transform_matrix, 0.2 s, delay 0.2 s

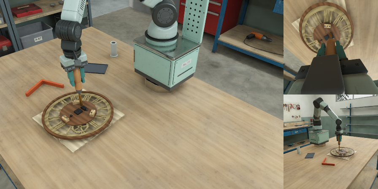R 445 -102 174, 0 0 -100, -98 18 0, 34. Camera 889 698 791, -57 -54 -62, -70 71 2
matrix: -0.176 -0.984 -0.002 0.445 -0.984 0.176 0.000 -0.102 0.000 0.002 -1.000 0.174; gripper: 0.034

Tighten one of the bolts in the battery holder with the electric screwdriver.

matrix: -0.176 -0.984 0.000 0.446 -0.984 0.176 0.000 -0.102 0.000 0.000 -1.000 0.168; gripper: 0.000
